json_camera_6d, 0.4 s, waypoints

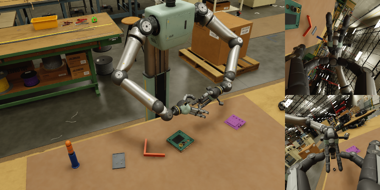R 341 40 1475, 86 -32 40, 48 78 -41, 35, tips 0 -27 129, 23 98 133, 0 26 131, -23 101 131. L 360 35 1489, -84 39 -38, 14 -53 -84, 18, tips 0 20 129, 23 -78 145, 0 -16 130, -23 -78 145. Base. Camera 1190, -5 -81 -59
{"right": {"position": [0.341, 0.040, 1.475], "rotation": [0.184, -0.539, -0.822, 0.477, 0.780, -0.405], "gripper": 0.035, "thumb": [0.000, -0.027, 0.129], "index": [0.023, 0.098, 0.133], "middle": [0.000, 0.026, 0.131], "ring": [-0.023, 0.101, 0.131]}, "left": {"position": [0.360, 0.035, 1.489], "rotation": [0.532, 0.755, -0.384, 0.139, -0.525, -0.840], "gripper": 0.018, "thumb": [0.000, 0.020, 0.129], "index": [0.023, -0.078, 0.145], "middle": [0.000, -0.016, 0.130], "ring": [-0.023, -0.078, 0.145]}, "base": [0.000, 0.000, 0.000]}

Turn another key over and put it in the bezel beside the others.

{"right": {"position": [0.367, 0.032, 1.492], "rotation": [0.188, -0.547, -0.816, 0.483, 0.775, -0.408], "gripper": 0.036, "thumb": [0.000, -0.027, 0.129], "index": [0.023, 0.102, 0.129], "middle": [0.000, 0.026, 0.130], "ring": [-0.023, 0.103, 0.129]}, "left": {"position": [0.360, 0.035, 1.489], "rotation": [0.532, 0.755, -0.384, 0.138, -0.525, -0.840], "gripper": 0.003, "thumb": [0.000, 0.017, 0.127], "index": [0.023, -0.078, 0.145], "middle": [0.000, -0.010, 0.128], "ring": [-0.023, -0.078, 0.145]}, "base": [0.000, 0.000, 0.000]}
